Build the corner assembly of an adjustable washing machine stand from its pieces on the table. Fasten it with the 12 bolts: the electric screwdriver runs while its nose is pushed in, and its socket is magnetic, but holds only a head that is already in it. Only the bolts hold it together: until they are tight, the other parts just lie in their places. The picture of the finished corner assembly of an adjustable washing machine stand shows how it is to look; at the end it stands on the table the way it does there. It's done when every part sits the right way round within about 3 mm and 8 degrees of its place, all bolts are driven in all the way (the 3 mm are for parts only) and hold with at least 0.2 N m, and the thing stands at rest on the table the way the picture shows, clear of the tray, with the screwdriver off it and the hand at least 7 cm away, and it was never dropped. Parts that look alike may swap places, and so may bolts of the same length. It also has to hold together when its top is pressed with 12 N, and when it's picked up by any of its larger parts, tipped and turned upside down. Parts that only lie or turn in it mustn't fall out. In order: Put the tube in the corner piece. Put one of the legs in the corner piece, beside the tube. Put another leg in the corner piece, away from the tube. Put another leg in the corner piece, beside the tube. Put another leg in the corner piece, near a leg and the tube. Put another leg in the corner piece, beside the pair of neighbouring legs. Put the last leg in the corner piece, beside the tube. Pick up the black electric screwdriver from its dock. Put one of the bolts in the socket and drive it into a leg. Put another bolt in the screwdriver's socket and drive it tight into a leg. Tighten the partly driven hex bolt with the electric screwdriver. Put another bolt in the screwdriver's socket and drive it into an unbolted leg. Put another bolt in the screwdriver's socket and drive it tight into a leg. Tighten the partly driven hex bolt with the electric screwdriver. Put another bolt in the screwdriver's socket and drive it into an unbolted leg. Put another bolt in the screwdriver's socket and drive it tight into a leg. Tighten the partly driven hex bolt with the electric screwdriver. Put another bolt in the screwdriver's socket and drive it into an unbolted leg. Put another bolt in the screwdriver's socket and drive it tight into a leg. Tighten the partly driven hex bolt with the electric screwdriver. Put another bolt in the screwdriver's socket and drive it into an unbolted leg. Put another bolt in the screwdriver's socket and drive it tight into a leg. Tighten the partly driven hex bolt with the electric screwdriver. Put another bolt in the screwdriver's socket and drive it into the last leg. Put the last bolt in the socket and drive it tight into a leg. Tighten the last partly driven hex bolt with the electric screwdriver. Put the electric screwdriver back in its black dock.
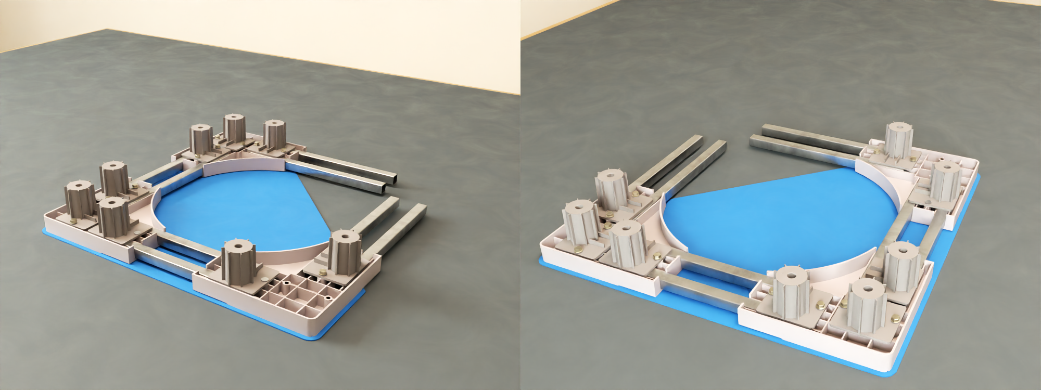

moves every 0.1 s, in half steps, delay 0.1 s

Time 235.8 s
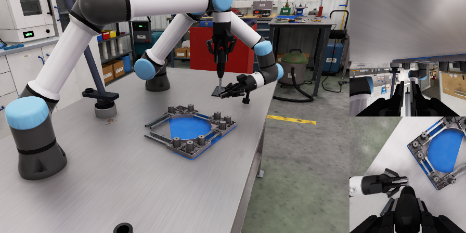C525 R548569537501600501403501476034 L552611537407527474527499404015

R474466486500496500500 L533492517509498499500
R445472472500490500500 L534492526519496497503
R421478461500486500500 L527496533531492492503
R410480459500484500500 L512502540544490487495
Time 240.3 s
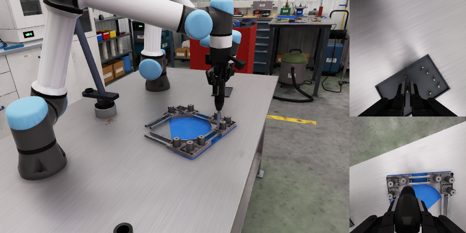C525 R538583479500600501430501429034 L559621594484597520577500564007

hold
hold
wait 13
R500500500
hold
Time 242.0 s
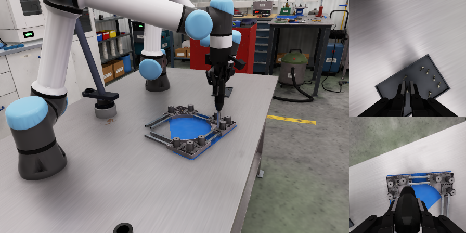C525 R538583479500600501430501429034 L559621594484597520577500564007

R497500499
hold
R500500500
R500500500
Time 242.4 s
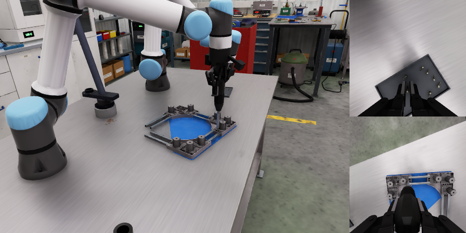C525 R538583479500600501430501429034 L559621594484597520577500564007

R500502500
hold
R500502500
R498502501
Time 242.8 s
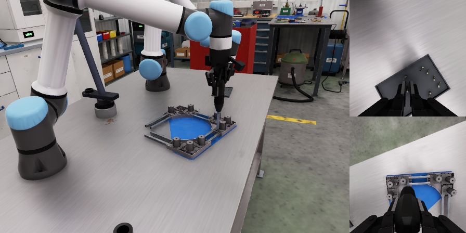C525 R538584479500600501430501429034 L559621594484597520577500564007

R498502501
R500498500
hold
hold
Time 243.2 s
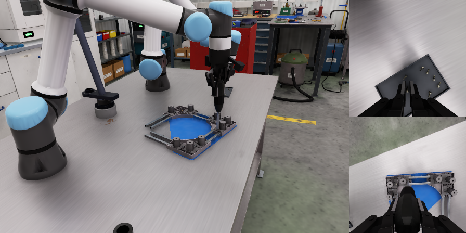C525 R538584479500600501430501429034 L559621594484597520577500564007

hold
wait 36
L500502500500502500500
R501502502 L502510499500508500500
R501506502 L502516499500512500500
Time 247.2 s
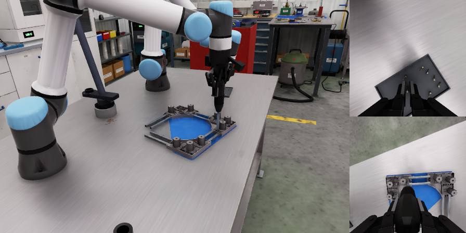C525 R538584479500600501430501429034 L559621594485597520579500562007

R500508500 L499516498500508500500
R498510501 L499514498500504500500
R500508500 L500512500
R500508500 L502508499
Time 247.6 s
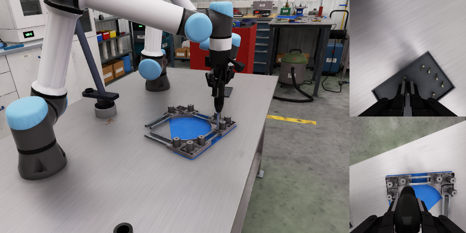C525 R538585479500600501430501429034 L559624594485597521581500558007

L500508500
L500508500499500498500
hold
L500508500500500500495
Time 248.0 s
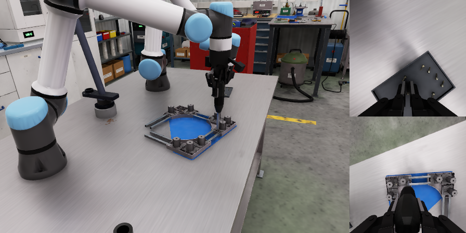C525 R538585479500600501430501429034 L559624594486597520581500558007

hold
hold
L500508500
hold
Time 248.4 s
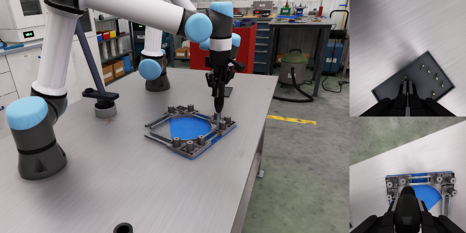C525 R538585479500600501430501429034 L559624594486597521581500558002

hold
L500504500
L500492500
L498482501
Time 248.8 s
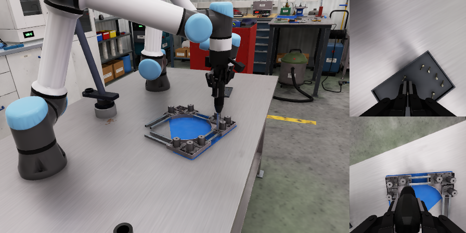C525 R538585479500600501430501429034 L559624594486597521581500558002

R500502500 L498484501
R500500500 L500494500
hold
R500502500
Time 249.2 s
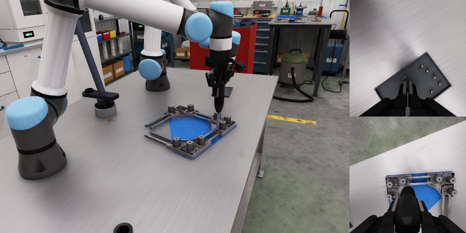C525 R538585479500600501430501429034 L559622594486597521581500558002

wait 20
R500498500 L500496500
R500480500 L500480500
R500456500 L499466496498504504500
R501424504500502500500 L501464483493514512500
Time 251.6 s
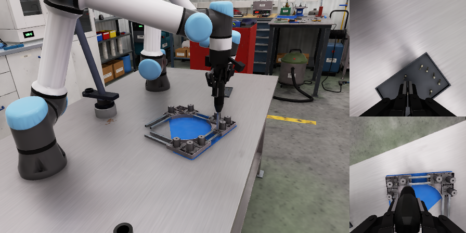C525 R538583479500600501430501429034 L559619594486597520582500558002

R501408512500506500500 L500472471488526518500
R501398519500512500500 L498482461481536525500
R503402527500516500500 L498492453475542531500
R504416543500518500500 L498498451472544533500
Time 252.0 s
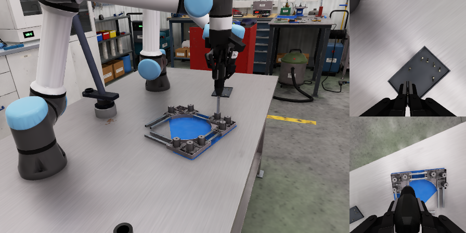C525 R538563482501600501425501433034 L559613587476596514591517538002

R505434562500520500500 L497500449469544533500
R504462579500520500500 L497498449467542529500
R504482593501520502500 L498498451466540528500
R504490603501520502500 L498498451463540527500
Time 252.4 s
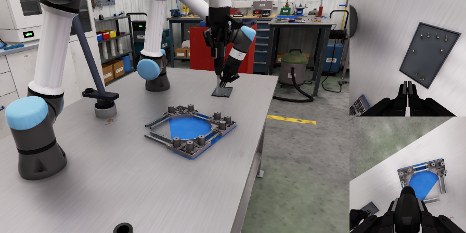C525 R539552494501600501417501444034 L558613577460591506592540505002

R505494605500520500500 L498498451462540525500
R508500605500520500500 L498498451458538523500
R509512600502520499500 L498498451458536523500
R507534587502520499500 L498496451455536523500
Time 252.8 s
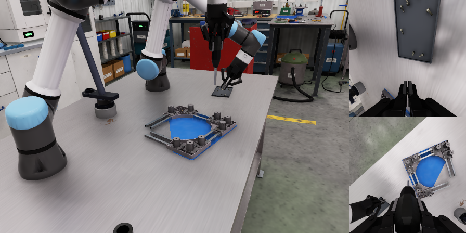C525 R540551517500600500410500457034 L558612566445583496579551465002

R504552564502518499500 L498496451454534521500
R509558547502516499500 L500498450453532519500
R517552532500512500500 L500498450451532520500
R525536519 L500498450448530520500
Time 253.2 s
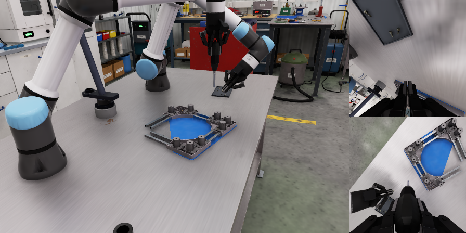C525 R541561533501600501404501470034 L558611555431571487557543430002

R526518514 L500498450447526518500
R516504506 L501498451448524516500
L502498456450522514500
L491498465462516511500
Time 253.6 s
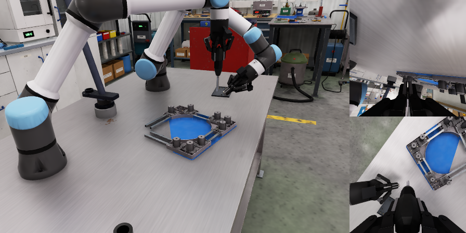C525 R546566536500600500404500473034 L558611544420556479536517408002

L479500473476508507500
L472500480488502503500
L471502488
L482500495498500501500
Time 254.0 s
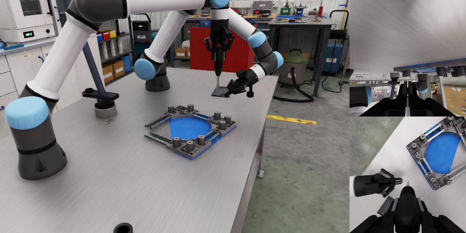C525 R546566536501600501404501473034 L554610538415547476527500404002

R500498500
hold
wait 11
R503500501
R512504504
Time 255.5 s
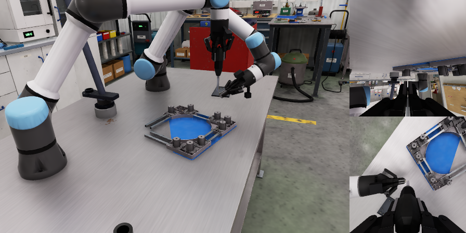C525 R546566536501600501404501473034 L552610537415546475527499404002

R519508507
R512510504
R504506502502492499500
R498504501502466499500
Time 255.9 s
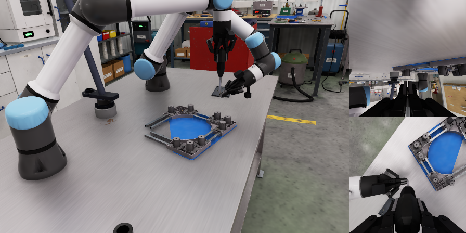C525 R549568537501600501404501472034 L552610537415546475527499404002

R498502501500442500500
R502500499500432500500 L500498500
R502500499500428500500
R501500502500428500500
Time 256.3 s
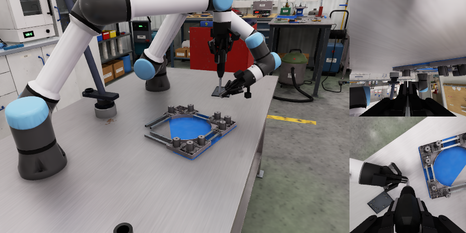C525 R548569537500600501421501439034 L552610537415546475527499404002

R498500504499426498500
R496500501500428500500
R498500497500428500500
R503502493500430500500
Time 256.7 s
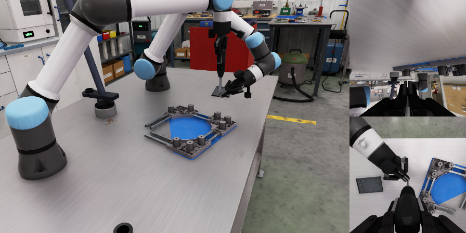C525 R548569537500600501472501404034 L552610537415546475527499404002

R505502497500436500500
R502502503500452500500
R497502507
R495500503500528500500
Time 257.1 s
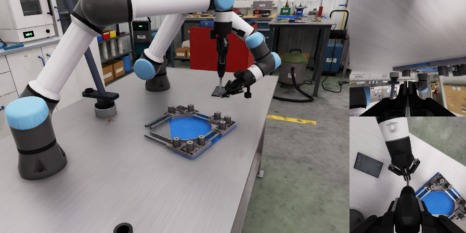C525 R549569537499600501512501401034 L552610537415546475527499404002

R498500497500566500500
R502502496500580500500
R505502497500582500500
R501502502500580500500
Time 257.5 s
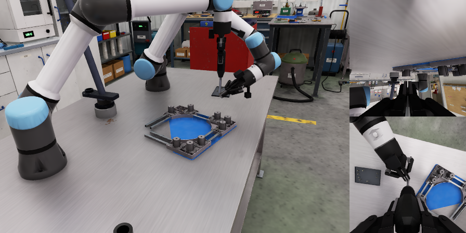C525 R549569537500600501465501406034 L552610537415546475528499404002

R498502504500578500500
R498502504500578500500
R500502500500576500500
R502500499500574500500
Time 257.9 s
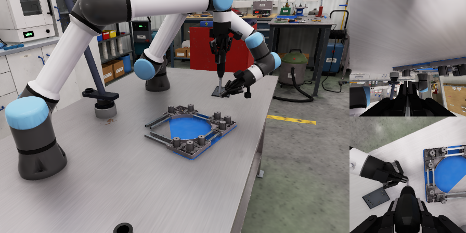C525 R548569537500600501423501437034 L552610537415546475527499404002

R502500499502564499500
R500500500502536499500
hold
hold
